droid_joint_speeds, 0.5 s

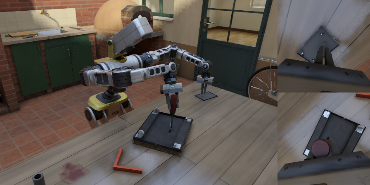R joints 104 2 -92 87 -100 98 -68, 461 33 175, 39 -20 -90, -46 -89 0, 35. L joints 49 96 -62 87 -86 78 -79, 323 580 42, 0 0 -100, -94 -34 0, 7. Torso joints 299. Base. Camera 1088 -810 748, -66 62 -43, 68 73 1

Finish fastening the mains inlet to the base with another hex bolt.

[0.00, 0.01, 0.00, 0.03, 0.00, 0.00, 0.01, 0.77, 0.00, 0.00, 0.00, 0.00, 0.00, 0.00, 0.00, 0.92, 0.000, 0.000, 0.000, 0.000]
